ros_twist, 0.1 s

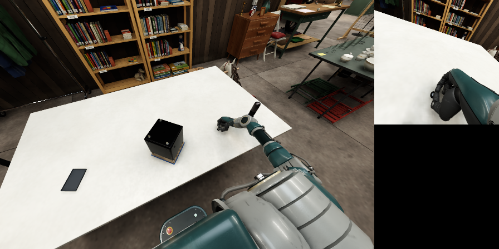R 487 -455 11, 10 35 -93, 99 -13 6, 0, tips 18 38 106, 19 54 108, 7 44 69, -10 41 61, -21 40 55. Base. Head -25 52. Camera 120 -38 715, 55 -26 -79, -43 -90 0

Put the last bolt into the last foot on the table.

twist: {linear: {x: 0.002, y: 0.006, z: 0.001}, angular: {x: -0.53, y: 0.06, z: -0.03}}
gripper: {position: 0.000}
thumb: {thumb_x: 0.000, thumb_y: 0.000, thumb_z: 0.000}
index: {index_x: 0.000, index_y: 0.000, index_z: 0.000}
middle: {middle_x: 0.000, middle_y: 0.000, middle_z: 0.000}
ring: {ring_x: 0.000, ring_y: 0.000, ring_z: 0.000}
little: {little_x: 0.000, little_y: 0.000, little_z: 0.000}
cmd_vel: {linear: {x: 0.000, y: 0.000}, angular: {z: 0.00}}
head: {pan: 0.00, tilt: 0.00}
